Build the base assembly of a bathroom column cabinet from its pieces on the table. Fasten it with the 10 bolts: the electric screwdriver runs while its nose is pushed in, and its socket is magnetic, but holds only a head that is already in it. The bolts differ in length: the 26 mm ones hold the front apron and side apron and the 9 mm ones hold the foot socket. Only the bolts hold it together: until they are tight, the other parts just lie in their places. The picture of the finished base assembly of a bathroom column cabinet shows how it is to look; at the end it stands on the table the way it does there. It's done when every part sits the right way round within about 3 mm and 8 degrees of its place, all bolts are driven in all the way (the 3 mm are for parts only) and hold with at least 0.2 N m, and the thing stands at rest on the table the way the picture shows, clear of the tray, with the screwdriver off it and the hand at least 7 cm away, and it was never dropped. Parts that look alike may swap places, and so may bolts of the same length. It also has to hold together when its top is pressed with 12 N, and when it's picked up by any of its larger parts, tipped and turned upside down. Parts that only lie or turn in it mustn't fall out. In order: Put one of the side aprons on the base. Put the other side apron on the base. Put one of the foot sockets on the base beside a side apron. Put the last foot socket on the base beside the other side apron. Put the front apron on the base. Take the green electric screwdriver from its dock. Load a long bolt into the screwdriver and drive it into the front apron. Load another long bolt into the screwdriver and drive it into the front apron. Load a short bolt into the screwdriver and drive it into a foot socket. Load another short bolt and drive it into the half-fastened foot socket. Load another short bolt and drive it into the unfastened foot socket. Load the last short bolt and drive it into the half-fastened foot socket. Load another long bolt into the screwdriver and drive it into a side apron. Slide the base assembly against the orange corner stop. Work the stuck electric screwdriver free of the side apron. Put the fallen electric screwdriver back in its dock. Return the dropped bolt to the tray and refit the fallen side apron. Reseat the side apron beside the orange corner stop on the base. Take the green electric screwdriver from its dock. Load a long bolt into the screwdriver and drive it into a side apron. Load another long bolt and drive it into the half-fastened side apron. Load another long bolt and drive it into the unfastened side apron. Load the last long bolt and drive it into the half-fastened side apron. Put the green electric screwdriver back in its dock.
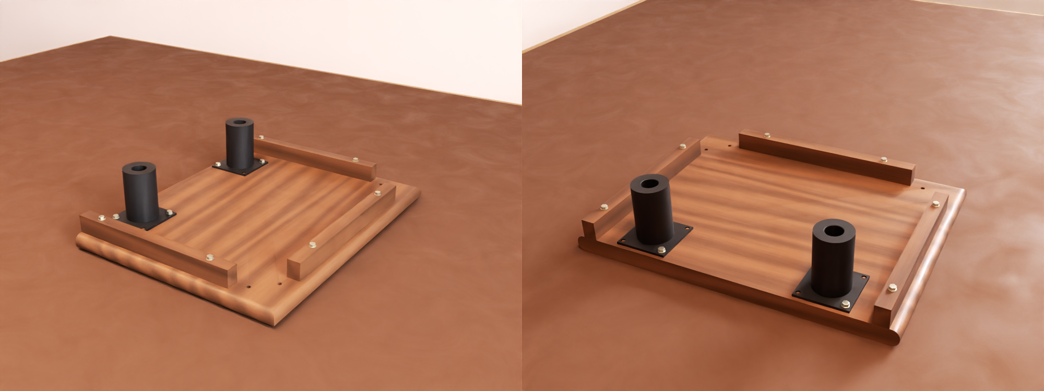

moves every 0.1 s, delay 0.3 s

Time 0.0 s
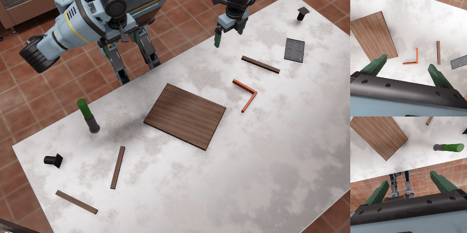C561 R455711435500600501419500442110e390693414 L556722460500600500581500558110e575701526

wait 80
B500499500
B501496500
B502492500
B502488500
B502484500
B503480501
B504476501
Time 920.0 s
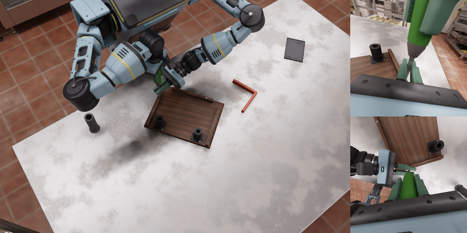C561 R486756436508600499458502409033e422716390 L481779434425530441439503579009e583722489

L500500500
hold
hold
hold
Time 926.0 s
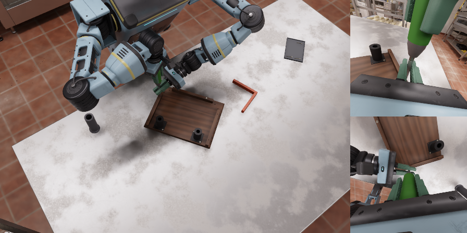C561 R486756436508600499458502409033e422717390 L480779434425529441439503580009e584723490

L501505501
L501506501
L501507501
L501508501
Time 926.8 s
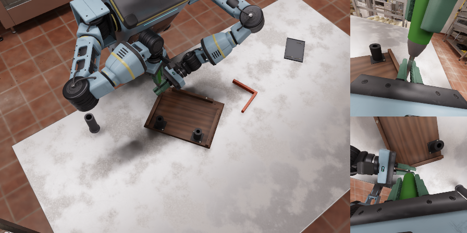C561 R486756436508600499458502409033e422717390 L480780434425529441439503579009e584724490

hold
hold
hold
hold
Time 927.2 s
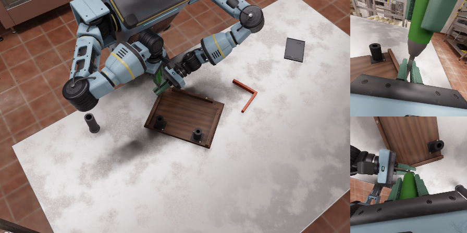C561 R486756436508600499458502409033e422717390 L480780434425529441439503579009e584724490

hold
hold
hold
hold
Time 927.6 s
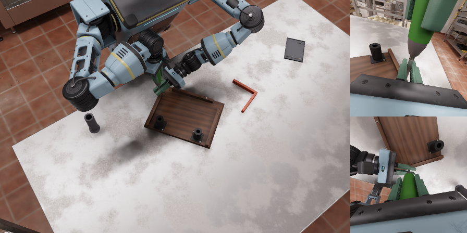C561 R486756436508600499458502409033e422717390 L480780434425529441439503579009e584724490

hold
hold
hold
hold
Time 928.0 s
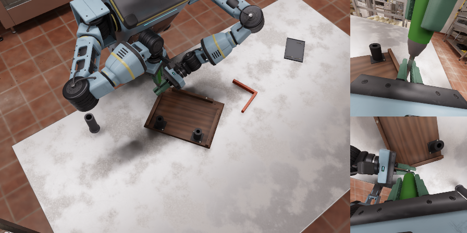C561 R486756436508600499458502409033e422717390 L480780434425529441439503579009e584724490

hold
hold
hold
hold
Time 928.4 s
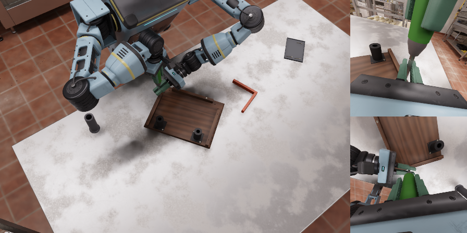C561 R486756436508600499458502409033e422717390 L481780434425529441439503579009e584724490

hold
hold
hold
hold
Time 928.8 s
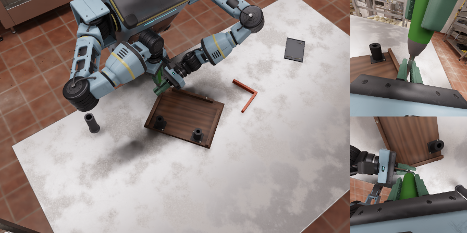C561 R486756436508600499458502409033e422717390 L481780434425529441439503579009e584724490

hold
hold
hold
hold
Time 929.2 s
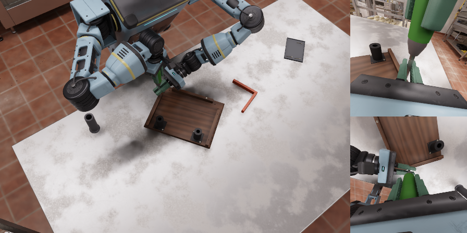C561 R486756436508600499458502409033e422717390 L481780434425529441439503579009e584724490

hold
hold
hold
hold
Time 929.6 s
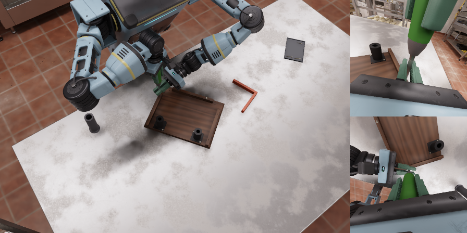C561 R486756436508600499458502409033e422717390 L481780434425529441439503579009e584724490

hold
hold
hold
hold
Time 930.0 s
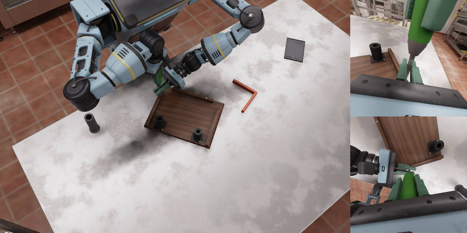C561 R486756436508600499458502409033e422716390 L481780434425529441439503579009e584724490

hold
hold
hold
hold
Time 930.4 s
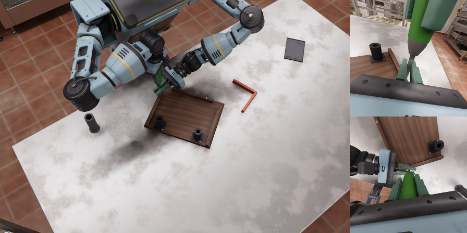C561 R486756436508600499458502409033e422716390 L481780434425529441439503579009e584724490

hold
L500503501
hold
L500502501
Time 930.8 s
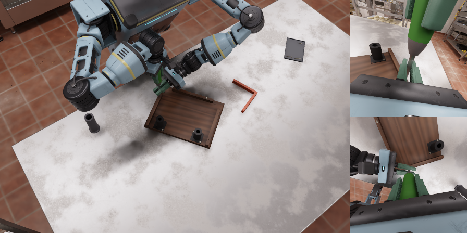C561 R486756436508600499458502409033e422717390 L481780434425529441439503579009e584724490

L500501501
hold
hold
hold
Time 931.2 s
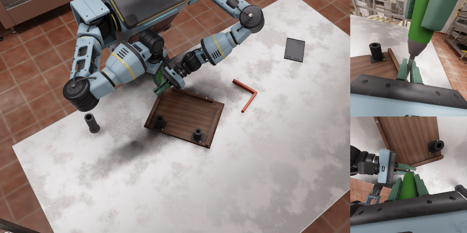C561 R486756436508600499458502409033e422717390 L481780434425530441439503579009e584724489

hold
hold
hold
hold
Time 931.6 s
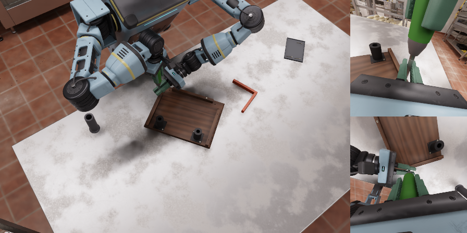C561 R486756436508600499458502409033e422717390 L481780434425530441439503579009e584724489

hold
hold
hold
hold
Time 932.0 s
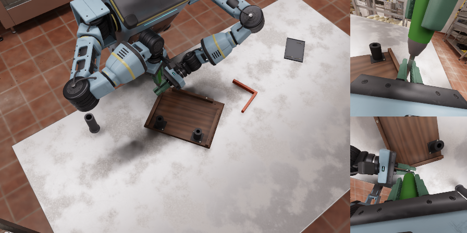C561 R486756436508600499458502409033e422717390 L481780434425530441439503579009e584724489

hold
hold
hold
hold
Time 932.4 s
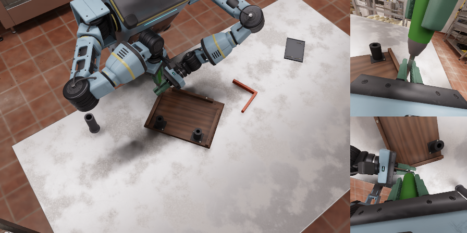C561 R486756436508600499458502409033e422717390 L481780434425530441439503579009e584724489

hold
hold
hold
hold
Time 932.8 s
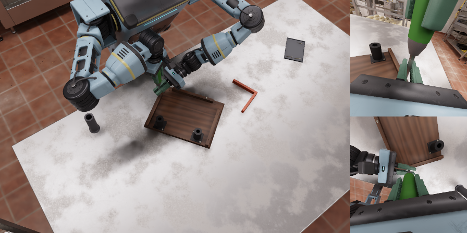C561 R486756436508600499458502409033e422717390 L481780434425530441439503579009e584724489

hold
hold
hold
hold
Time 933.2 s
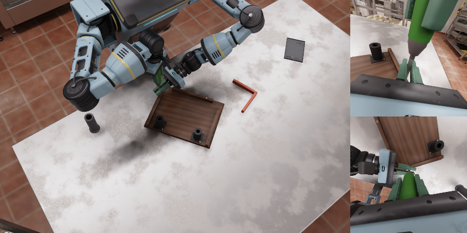C561 R486756436508600499458502409033e422717390 L481780434425530441439503579009e584724489

hold
hold
hold
hold
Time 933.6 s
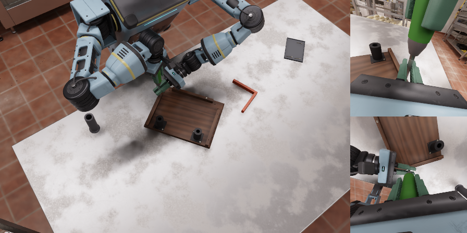C561 R486756436508600499458502409033e422717390 L481780434425530441439503579009e584724489

hold
hold
hold
hold
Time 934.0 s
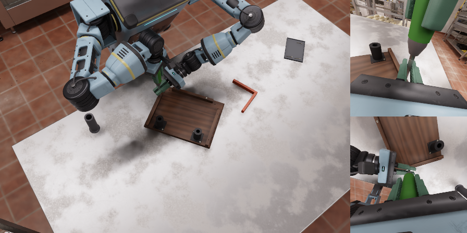C561 R486756436508600499458502409033e422717390 L481780434425530441439503579009e584724489

hold
hold
hold
hold
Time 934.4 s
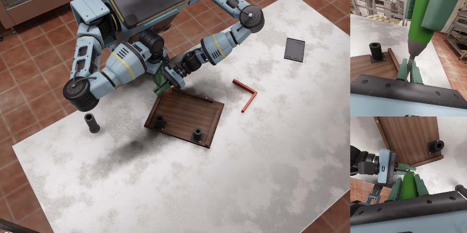C561 R486756437508600499458502409033e422717390 L481780434425530441439503579009e584724489

hold
hold
hold
hold
